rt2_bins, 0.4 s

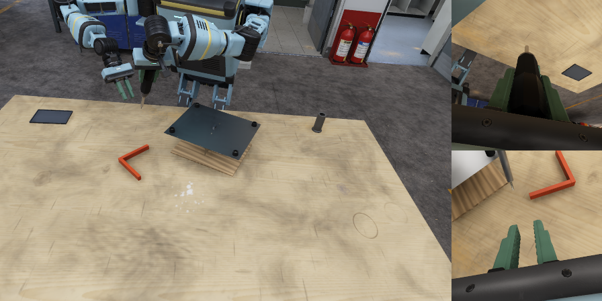R 453 -168 168, 41 58 -71, 82 -58 0, 20. L 541 -31 320, -28 -35 -90, 61 -79 11, 33. Base. Camera 1400 411 837, -75 -13 -65, -25 96 10

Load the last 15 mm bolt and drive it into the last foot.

0 129 129 151 83 158 124 209 147 175 138 145 106 88 255 128 128 128
